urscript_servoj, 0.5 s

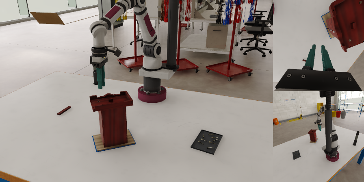R joints 14 21 97 -22 73 48, 386 -101 215, 0 -2 -100, 99 15 0, 19. Camera 1274 463 649, -83 -37 -41, -40 92 -2
servoj([0.2432, 0.3623, 1.6859, -0.3786, 1.2777, 0.8346])
rq_move(194)

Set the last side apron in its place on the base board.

servoj([0.4406, 0.5228, 1.7071, -0.3044, 1.0704, 0.0513])
rq_move(180)
